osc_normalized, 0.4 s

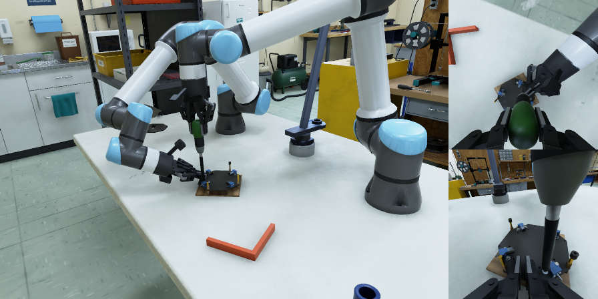R 466 -15 804, -85 28 -45, 34 94 -5, 7. L 465 7 976, 1 5 -100, 37 -93 -5, 36. Camera 917 860 1295, -50 -78 -38, -83 55 -5

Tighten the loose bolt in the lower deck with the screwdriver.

[0.000, 0.000, 0.000, 0.000, 0.000, 0.000, 0.80, 0.000, 0.006, -0.021, 0.000, 0.000, 0.000, 0.38]
